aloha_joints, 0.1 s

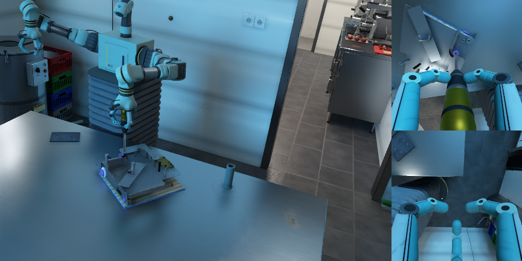R joints 120 70 -88 116 -125 147 -78, 357 -370 348, -1 0 -100, -34 -94 0, 36, tips 0 -26 133, 23 13 133, -22 13 133. L joints 109 54 -104 76 -118 114 -78, 546 421 249, 1 0 -100, 47 -88 1, 28, tips 0 22 132, 19 -10 133, -21 -11 133. Torso joints 329. Base. Camera 1734 1353 1025, -80 -39 -46, -49 86 11
[1.894, 0.937, -1.807, 1.323, -2.056, 1.995, -1.366, 0.20, 0.000, 0.022, 0.132, 0.019, -0.010, 0.133, -0.021, -0.011, 0.133, 2.088, 1.223, -1.529, 2.027, -2.183, 2.557, -1.361, 0.25, 0.000, -0.026, 0.133, 0.023, 0.013, 0.133, -0.022, 0.013, 0.133, 0.329, 0.000, 0.000, 0.000]

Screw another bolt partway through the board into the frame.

[1.941, 0.927, -1.811, 1.367, -2.056, 2.040, -1.369, 0.10, 0.000, 0.006, 0.121, -0.003, 0.002, 0.113, 0.003, 0.002, 0.114, 2.090, 1.227, -1.527, 2.032, -2.183, 2.558, -1.361, 0.25, 0.000, -0.026, 0.133, 0.023, 0.014, 0.133, -0.022, 0.013, 0.133, 0.329, 0.000, 0.000, 0.000]
